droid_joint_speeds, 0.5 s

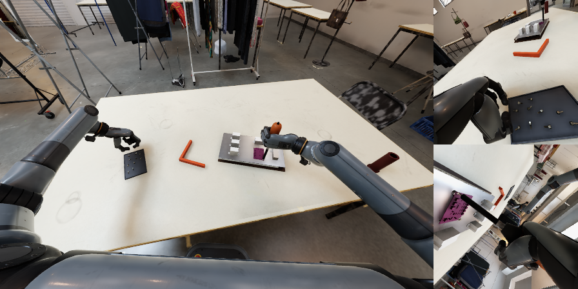R joints -2 61 -11 123 115 -22 -146, 570 -183 174, 96 25 -10, -26 96 -7, 0, tips 38 57 106, 24 36 71, 6 35 70, -12 32 65. L joints 25 61 -18 69 98 -76 -49, 554 441 33, -20 -12 -97, -68 73 5, 4, tips 17 -32 107, 25 -60 109, 6 -44 75, -13 -40 67. Torso joints 611. Base. Camera 126 3 601, 64 2 -77, 4 -100 0

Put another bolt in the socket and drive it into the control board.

[-0.01, 0.00, 0.02, 0.00, 0.01, -0.02, -0.01, 1.00, 0.000, 0.000, 0.000, 0.000, 0.000, 0.000, 0.000, 0.000, 0.000, 0.000, 0.000, 0.000, 0.00, 0.00, 0.00, 0.00, 0.00, 0.00, 0.00, 0.96, 0.000, 0.000, 0.000, 0.000, 0.000, 0.000, 0.000, 0.000, 0.000, 0.000, 0.000, 0.000, 0.000, 0.000, 0.000, 0.000]
